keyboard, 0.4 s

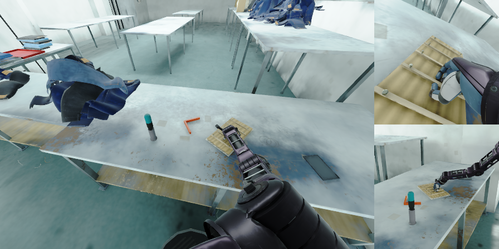R 267 680 564, -15 97 17, 76 0 65, 5, tips 14 26 90, 15 52 92, 5 37 62, -8 34 56, -18 33 50. Base. Head -34 44. Camera 694, 0 70 71, 100 0 0

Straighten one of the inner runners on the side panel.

> x5 thumb 0 -1 0 index 1 -7 0
